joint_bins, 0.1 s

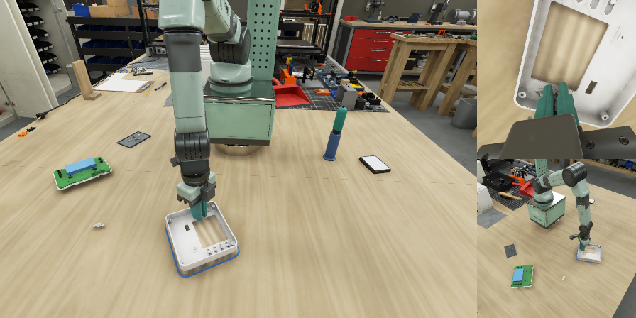R joints 13 55 6 113 -22 13 -46, 423 -87 29, 0 0 -100, 85 -53 0, 9. Camera 887 24 534, -82 -2 -57, -4 100 2

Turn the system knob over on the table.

129 125 129 129 128 130 128 26
